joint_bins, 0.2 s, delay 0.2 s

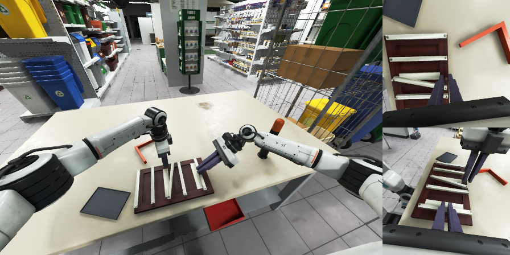R joints 44 54 -57 90 -70 62 -72, 466 -154 38, 2 75 -67, 100 -3 0, 8. L joints 77 -1 -84 52 -104 86 148, 550 -8 34, 0 -1 -100, 100 9 0, 14. Torso joints 318. Base. Head -16 38. Camera 153 -24 540, 76 -22 -61, -27 -96 0

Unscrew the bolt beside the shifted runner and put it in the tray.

128 128 128 128 128 128 128 18 130 127 124 126 132 126 55 28 128 128 128 128 128 128
